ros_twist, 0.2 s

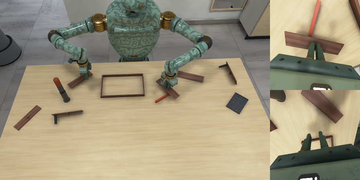R 434 -333 119, 0 0 -100, -100 0 0, 26. L 515 218 66, 0 1 -100, -82 -58 0, 7. Base. Camera 1322 -23 1190, -58 1 -82, 4 100 -1

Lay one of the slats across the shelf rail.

right_twist: {linear: {x: 0.000, y: 0.000, z: 0.000}, angular: {x: 0.00, y: 0.00, z: 0.00}}
right_gripper: {position: 0.026}
left_twist: {linear: {x: -0.067, y: -0.216, z: 0.003}, angular: {x: -0.01, y: -0.02, z: -0.56}}
left_gripper: {position: 0.000}
cmd_vel: {linear: {x: 0.000, y: 0.000}, angular: {z: 0.00}}
